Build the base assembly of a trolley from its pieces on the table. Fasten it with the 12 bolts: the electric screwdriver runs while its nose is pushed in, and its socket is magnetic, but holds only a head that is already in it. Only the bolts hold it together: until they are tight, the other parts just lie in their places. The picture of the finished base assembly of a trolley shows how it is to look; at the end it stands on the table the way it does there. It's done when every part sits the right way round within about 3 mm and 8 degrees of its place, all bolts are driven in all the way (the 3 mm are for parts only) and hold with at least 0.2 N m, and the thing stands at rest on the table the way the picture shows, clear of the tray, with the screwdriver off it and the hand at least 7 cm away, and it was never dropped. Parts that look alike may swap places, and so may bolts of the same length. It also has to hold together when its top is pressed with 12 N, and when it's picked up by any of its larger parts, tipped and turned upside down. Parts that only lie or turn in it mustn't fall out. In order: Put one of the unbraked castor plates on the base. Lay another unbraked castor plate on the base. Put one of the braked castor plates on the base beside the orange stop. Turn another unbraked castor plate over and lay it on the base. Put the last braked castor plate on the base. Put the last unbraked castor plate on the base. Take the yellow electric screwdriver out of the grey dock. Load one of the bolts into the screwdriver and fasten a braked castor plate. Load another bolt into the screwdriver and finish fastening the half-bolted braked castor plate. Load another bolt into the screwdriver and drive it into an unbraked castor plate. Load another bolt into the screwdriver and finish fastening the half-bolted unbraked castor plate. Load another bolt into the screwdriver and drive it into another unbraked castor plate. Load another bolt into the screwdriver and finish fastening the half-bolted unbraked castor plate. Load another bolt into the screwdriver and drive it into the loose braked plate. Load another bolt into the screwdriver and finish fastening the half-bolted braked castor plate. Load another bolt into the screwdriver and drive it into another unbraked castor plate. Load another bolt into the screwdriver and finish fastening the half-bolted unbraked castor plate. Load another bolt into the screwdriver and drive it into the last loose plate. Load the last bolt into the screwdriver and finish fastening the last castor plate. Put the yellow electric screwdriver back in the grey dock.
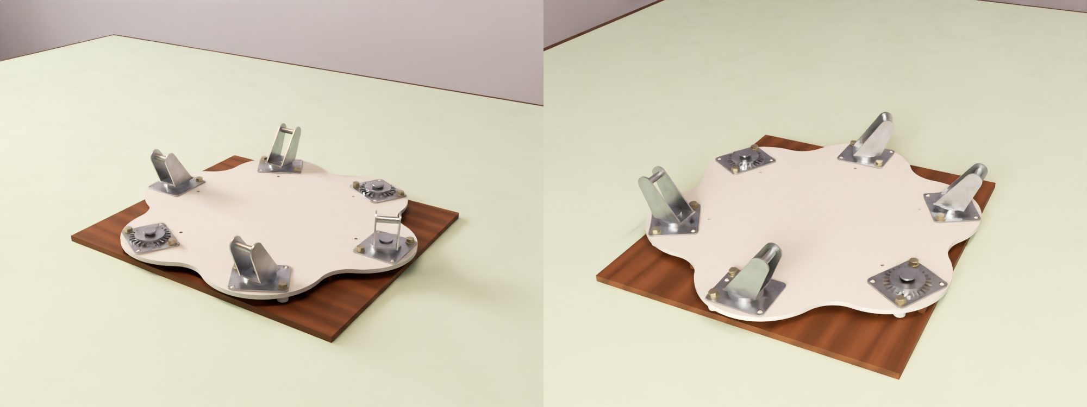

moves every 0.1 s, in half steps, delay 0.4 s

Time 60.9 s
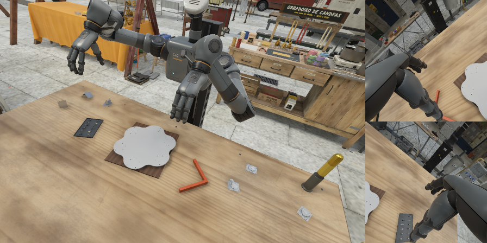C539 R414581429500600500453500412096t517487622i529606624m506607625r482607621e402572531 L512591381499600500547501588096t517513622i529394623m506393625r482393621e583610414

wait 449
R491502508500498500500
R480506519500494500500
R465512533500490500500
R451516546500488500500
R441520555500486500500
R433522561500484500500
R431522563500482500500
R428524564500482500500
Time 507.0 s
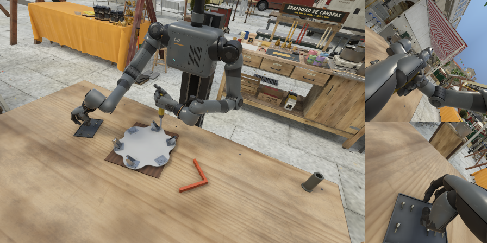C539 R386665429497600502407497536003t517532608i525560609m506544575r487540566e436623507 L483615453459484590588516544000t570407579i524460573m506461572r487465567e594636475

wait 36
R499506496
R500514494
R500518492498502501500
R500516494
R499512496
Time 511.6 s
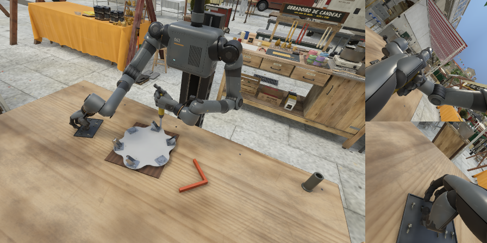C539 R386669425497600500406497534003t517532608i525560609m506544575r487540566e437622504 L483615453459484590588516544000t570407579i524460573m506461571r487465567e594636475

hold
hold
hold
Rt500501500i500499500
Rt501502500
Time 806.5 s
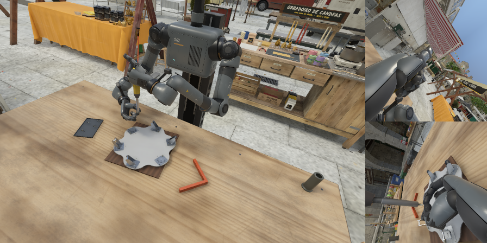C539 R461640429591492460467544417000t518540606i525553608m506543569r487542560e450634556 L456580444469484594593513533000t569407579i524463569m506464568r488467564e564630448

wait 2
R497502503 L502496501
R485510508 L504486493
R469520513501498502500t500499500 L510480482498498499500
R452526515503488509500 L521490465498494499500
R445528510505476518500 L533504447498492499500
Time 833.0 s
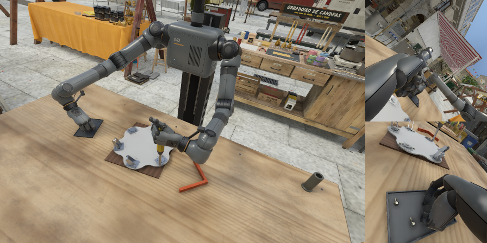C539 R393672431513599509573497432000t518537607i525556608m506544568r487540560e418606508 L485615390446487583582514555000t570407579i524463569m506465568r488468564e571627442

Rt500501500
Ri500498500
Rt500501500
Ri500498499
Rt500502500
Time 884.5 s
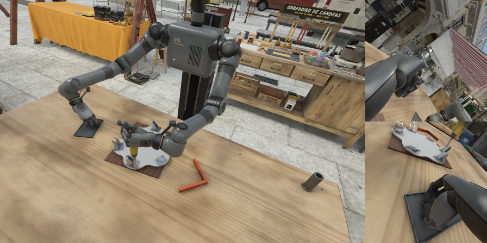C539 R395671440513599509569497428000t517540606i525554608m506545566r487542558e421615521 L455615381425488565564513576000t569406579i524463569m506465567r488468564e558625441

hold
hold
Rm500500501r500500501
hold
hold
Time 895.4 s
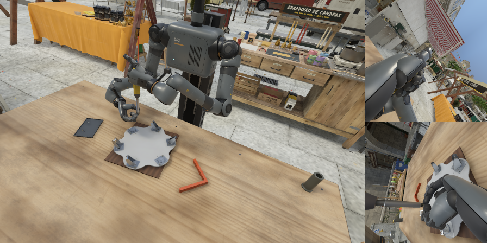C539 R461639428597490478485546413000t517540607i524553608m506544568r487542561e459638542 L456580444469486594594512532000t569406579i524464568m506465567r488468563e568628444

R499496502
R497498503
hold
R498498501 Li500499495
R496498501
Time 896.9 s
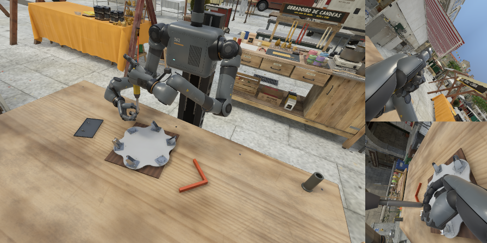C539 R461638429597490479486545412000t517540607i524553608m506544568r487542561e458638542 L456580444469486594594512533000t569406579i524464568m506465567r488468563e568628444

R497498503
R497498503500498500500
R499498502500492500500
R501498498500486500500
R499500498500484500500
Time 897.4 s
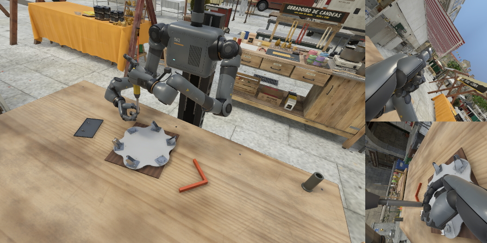C539 R461638429597490479486545412000t517540607i524553608m506544568r487542561e458638542 L456580444469486594594512532000t569406579i524464568m506465567r488468563e568628444

R500500500500490500500 Lm500497494
R499498502500502500500
R501498502500512500500
R501498502500516500500
R501498502500516500500
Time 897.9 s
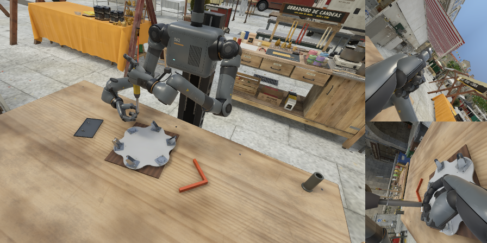C539 R461638429599490489495545411000t518540607i524553608m506544568r487542561e454637539 L456580444469486594594512532000t569406579i524464568m506465566r488468563e568628444

R501498502500516500500
R501498502500516500500
R501498502500516500500e516502524
R502498501500514500500e506498523
Re493496517
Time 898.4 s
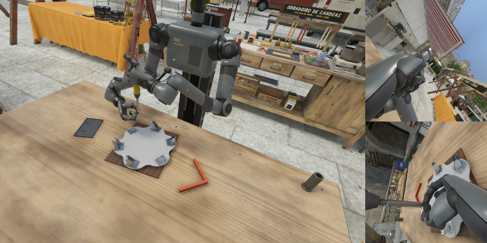C539 R461638429597490476483546413000t518540607i524553608m506544568r487542561e459638544 L456580444469486594594512532000t569406579i524464568m506465566r488468563e568628444

hold
R500498500
hold
R502500501
R502504501
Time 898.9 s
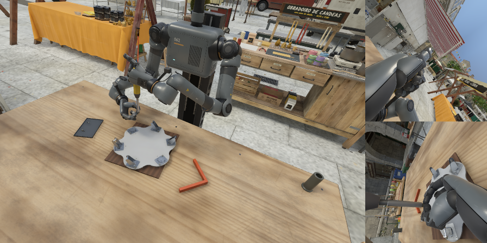C539 R461637429594490467475546415000t518540607i524553608m506544568r487542561e460638548 L456580444469486594594512532000t569406579i524464568m506465566r488468563e568628444

R502508501
R500508500
R499508502
R499508502
R500508500
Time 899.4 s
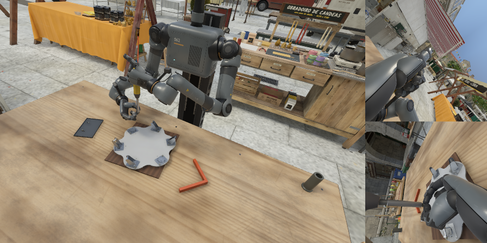C539 R461638429594490467475546415000t518540607i524553608m506544568r487542561e460638548 L456581444469486594594512532000t569406579i524464568m506465566r488468563e568628444

R500506500
hold
hold
hold
hold
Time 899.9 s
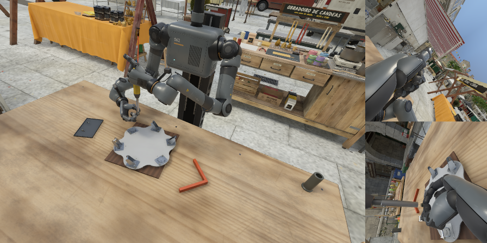C539 R461640429594490467475546415000t518540607i524553608m506544568r487542561e461638548 L456580444469486594594512533000t569406579i524464568m506465566r488468563e568628444

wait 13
R502498501500506500500
R502494501502514501500t501502499
R504492501502516499500
R504492501502516499500
R504496501502510499500
hold
hold
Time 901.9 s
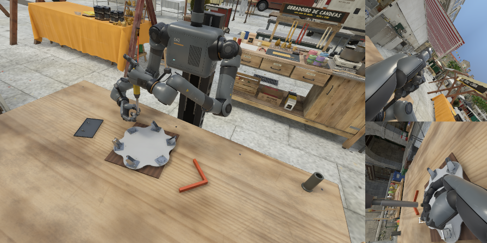C539 R461640428592490462471546416000t518540607i524553608m506544568r487542561e463638550 L456581444469486594594512532000t569406579i524464568m506465566r488468563e568628444

hold
R500498500
hold
hold
hold
hold
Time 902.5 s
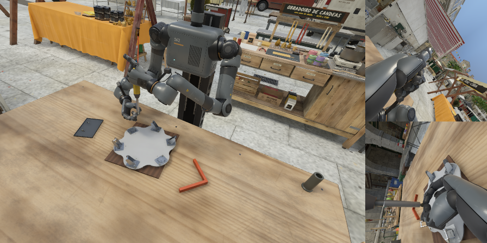C539 R461639428589490456465548419000t518540607i524553608m506544568r487542561e466638552 L456580444469486594594512532000t569406579i524464568m506465566r488468563e568628444

hold
hold
Ri500497498
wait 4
R500496500
R499494502498502499500
R499494502
R502496501500500500500
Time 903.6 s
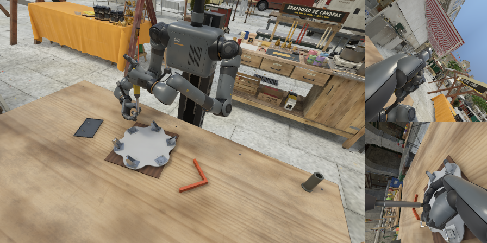C539 R461639428589490456465548419000t518540607i524553608m506544568r487542561e466638552 L456580444469486594594512532000t569406579i524464568m506465566r488468563e568628444

R502496501
R499496502
R497498503
hold
R497498503
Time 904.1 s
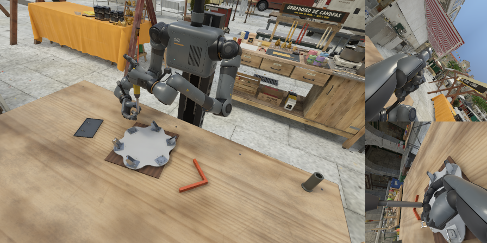C539 R461638428589490455465547419000t518540607i524553608m506544568r487542561e466638552 L456580444469486594594512532000t569406579i524464568m506465566r488468563e568628444

hold
R499500504
R499500502
R500498500
R501498498
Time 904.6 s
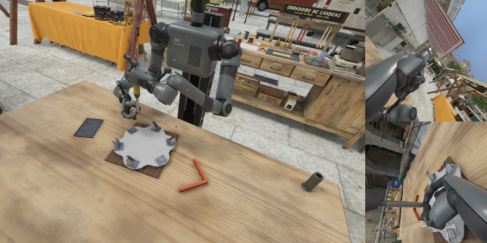C539 R461637429589490455465547419000t518540607i524553608m506544568r487542561e466638553 L456580444469486594594512532000t569406579i524464568m506465566r488468563e568628444

R503498497
R504500495
R505500497
R504500499
R502500501
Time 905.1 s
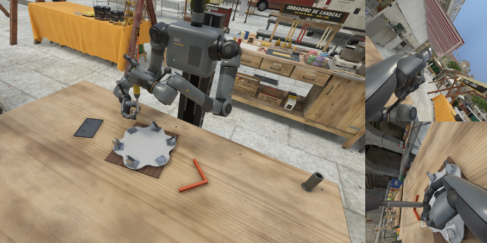C539 R461637429589490455465547419000t518540607i524553608m506544568r487542561e466638553 L456581444469486594594512533000t569406579i524464568m506465566r488468563e568628444

R499500502
R497500503
R497500503500502500500
R499500502500508500500t500503499e500498515
R501500502500512500500e502496521 Li500499495
R501500502500516500500e508494523
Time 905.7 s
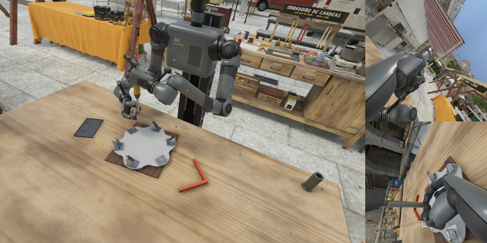C539 R461637428589490455465547419000t518540607i524553608m506544568r487542561e466638552 L456581444469486594594512533000t569406579i524464568m506465566r488468563e568628444

R502500501500514500500
R502500501500500500500 Lm500497494
R500500500500490500500
R498500499500486500500
R498500499500484500500
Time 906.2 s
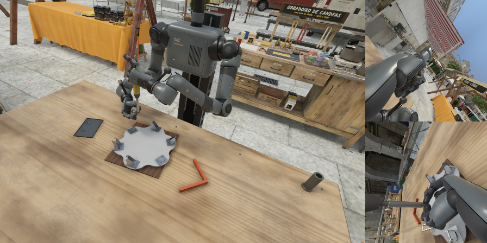C539 R461637428585490448458548423000t518540607i524553608m506544568r487542561e467637556 L456581444469486594594512532000t569406579i524464568m506466566r488468563e568628444

R500500500500482500500
R501500498500484500500
R499500498500484500500
R498498499500486500500
R500498500500492500500
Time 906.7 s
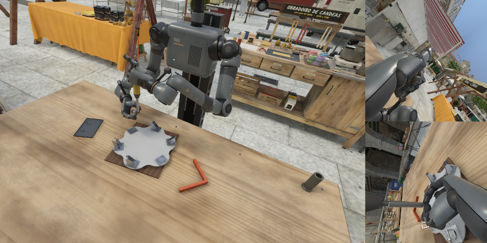C539 R461637429589490456465548419000t517540607i524553608m506544568r487542561e461637554 L456581444469486594594512533000t569406579i524464568m506466566r488468563e568628444

hold
R502498501
hold
R500500500
R500504500
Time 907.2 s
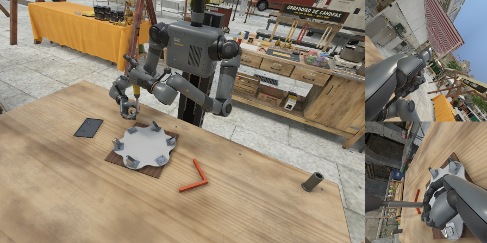C539 R461637429593490466475548416000t517540607i524553608m506544568r487542561e456637551 L456580444469486594594512533000t569406579i524464568m506466566r488468562e568628444

R500508500
R502510501
R502510501
R502508501i500496498
R500506500t501503499
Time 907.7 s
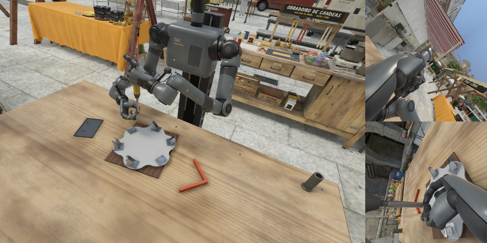C539 R461638429593490466475548416000t517540607i524553608m506544568r487542561e456637551 L456581444469486594594512533000t569406579i524464568m506466566r488468562e568628444

R500506500t501504498m500500499r500500499
R500498500t501505498i500496498m500500498r500500498
Rt501505498i500495498r500501498
Rt501505497i500495497m500501498r500501498
Rt501506497i500494497m500501498r500501498
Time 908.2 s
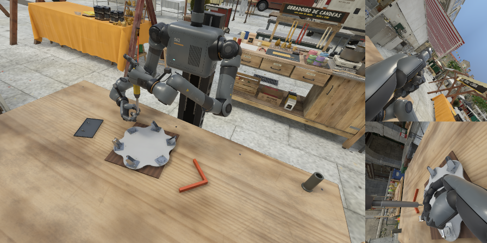C539 R461640429593490466475548416000t518541607i524551608m506544568r487542561e457637550 L456580444469486594594512532000t569406579i524464568m506466566r488468562e568628444

Rm500501498
Rm500500498
Rr500500499
hold
hold
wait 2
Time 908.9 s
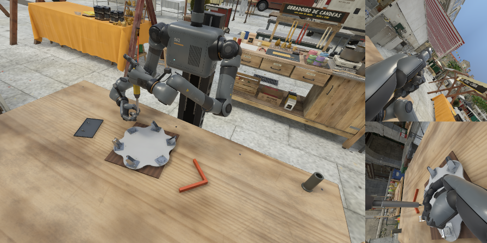C539 R461640429593490466475548416000t517542606i524550608m506545563r486543556e457637550 L456580444469486594594512532000t569406579i524464568m506466566r488468562e568628444

hold
hold
hold
hold
hold
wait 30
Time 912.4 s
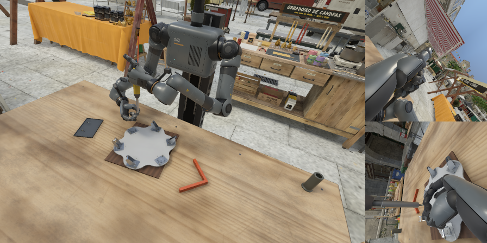C539 R461640429593490466475548416000t517542606i524550608m506545563r486543556e457637550 L456580444469486594594512532000t569406579i524464567m506466566r488468562e568628444

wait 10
Rt502505498i500496497m500500501r500500501
Rt501499499i500502499m500499505r500499505
Rt500492501i500507501m500500506
Rt500490501i501509501m500499508r500498507
Rt500493501m500500507r500499506
Rr500499505
hold
hold
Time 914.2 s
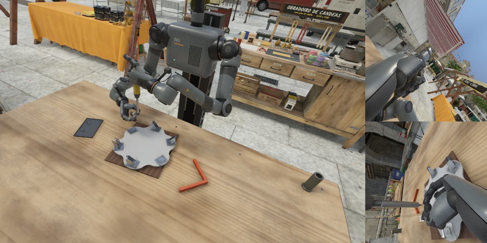C539 R461640429593490466475548416000t517538607i525555608m506544569r487542561e457637550 L456580444469486594594512532000t569406579i524464567m506466566r488468562e568628444

hold
hold
R492508506 L501492496
R476518511 L500482487498496499500
R454526513502496507500t500499500 L497486470498492499500
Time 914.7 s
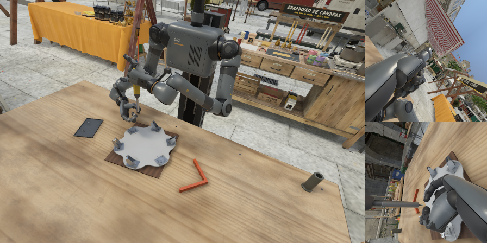C539 R461640429593490466475548416002t517533607i525560609m506544575r487540567e457637550 L456580444469486594594512532000t569406579i524464567m506466566r488468562e568628444

R435528516507488519500 L494500450498488499500
R423524512509482532500 L492514429498484499500
R423514506510476543500 L489520411498480499500
R427508505510472549500 L490522403500478500500
R432504504508472550500 L492524403500478500500
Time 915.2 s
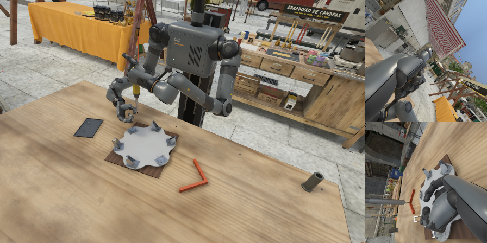C539 R454644431595494468475548416002t517533607i525560609m506544575r487540567e454636550 L456578439465486593592512536000t569406579i524464567m506466566r488468562e567627443

R434504505505470552500 L491526405498476499500
R436506505501468551500 L491528407499476498500
R440506505497466549500 L490532417499480498500
R444504504494464546500 L492538429498482499500
R449504503492462541500 L496546451498488499500
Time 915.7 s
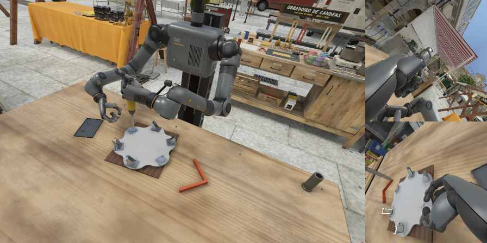C539 R431649434591541495476543413003t517532607i525560609m506544575r487540567e430625540 L452586411446486583582512555000t569406579i524464567m506466566r488468562e564624439

R453504504490458539500 L497558474498492499500
R457504504487454536500 L497562489
R461504503487452529500 L499556496
R465504504486450525500 L500542500501500498500e501502502
R470504503483450522500 L501530502
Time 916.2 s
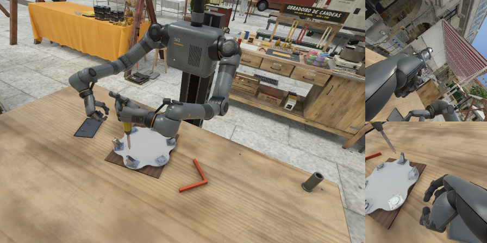C539 R416652435567572518491531405003t517532607i525560609m506544575r487540567e421617534 L450596394436486576575512566000t569406579i524464567m506466566r488468562e560622437

R472504504481448521500 L501518502m500497494e506498495
R471504506480448519500
R470504508479448514500
R469506507479448513500
R469506507478448512500
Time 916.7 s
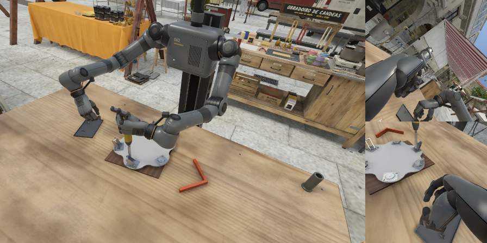C539 R405654437534589529530519406003t517532607i525560609m506544575r487540567e416611526 L450609393435486575574511567000t569406579i524464567m506466566r488468562e559623439

R469506507476448509500
R468510509475448507500
R466512508474448504500
R470520508477452501500
R475526507482458499500
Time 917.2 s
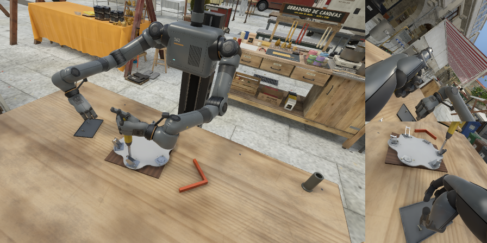C539 R396656438509598520570508429003t517532607i525560609m506544575r487540567e414607521 L450609393435486575574511567000t569406579i524464567m506466566r488468562e560623439

R482530505487472500500
R491530501494486500500
R498522501
hold
hold
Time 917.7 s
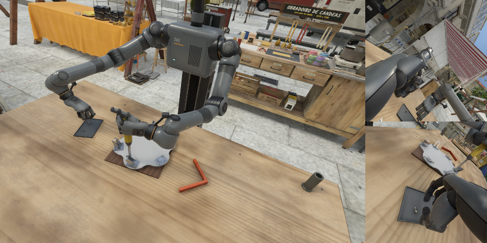C539 R387663440503600500594497467003t517532607i525560609m506544575r487540567e414603513 L450610393435486575574511567000t569406579i524464567m506466566r488468562e560623439

hold
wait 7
L500500500
L501502498
L502502499
L502502501
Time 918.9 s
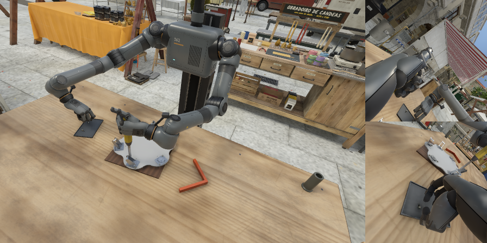C539 R386666440503600499595497469003t517532607i525560609m506544575r487540567e415603511 L450609393435486575574512567000t569406579i524464567m506466566r488468562e560623439

L501502502
L499502502
L500502500
L500502500
hold
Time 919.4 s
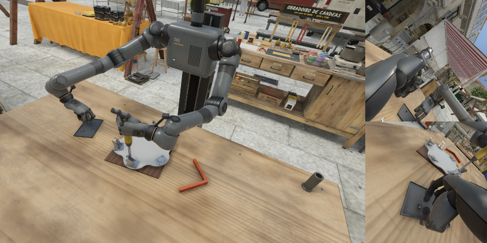C539 R386666440503600499595497469003t517532607i525560609m506544575r487540567e415603511 L450610392435486575574512567000t569406579i524464567m506466566r488468562e559623439

L502500501
L502500501
hold
hold
hold
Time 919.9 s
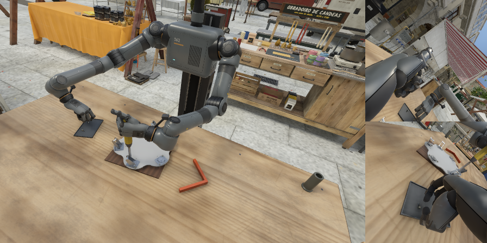C539 R386666440503600499595497469003t517532607i525560609m506544575r487540567e415603511 L450611393435486575574512567000t569406579i524464567m506466566r488468562e559623439

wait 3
L499502502
L499508502
L502512501
L502512501
L500514500
hold
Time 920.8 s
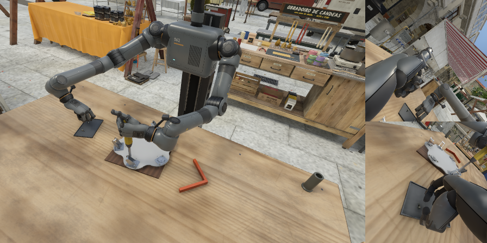C539 R386666440503600499595497469003t517532607i525560609m506544575r487540567e415603511 L450612393435486575574512567000t569406579i524464567m506466566r488468562e559623439

L501510498
L502510499
L502510499
R500500500
L501510498
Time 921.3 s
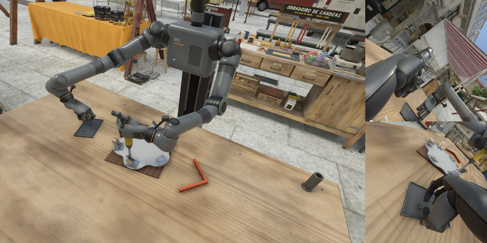C539 R387665440503600499595497469003t517532607i525560609m506544575r487540567e415603511 L450614393435487575574512566000t569406579i524464567m506466566r488468562e558623439

hold
Le483508516
L501510498
L501512498
hold
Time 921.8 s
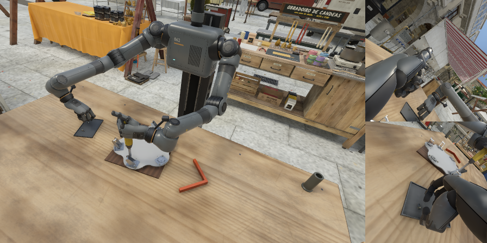C539 R387665440503600499595497469003t517532607i525560609m506544575r487540567e415603511 L450614393435487575574512566000t569406579i524464567m506466566r488468562e559623439

L502512499
hold
hold
L501512498
hold
